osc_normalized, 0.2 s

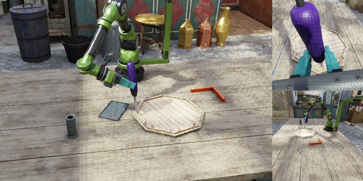R 376 -44 915, 7 89 -44, 95 7 29, 33. Camera 1481 -205 1527, -86 14 -50, 16 99 1

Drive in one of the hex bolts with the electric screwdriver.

[-0.007, -0.009, -0.006, 0.006, -0.013, 0.035, 0.99]
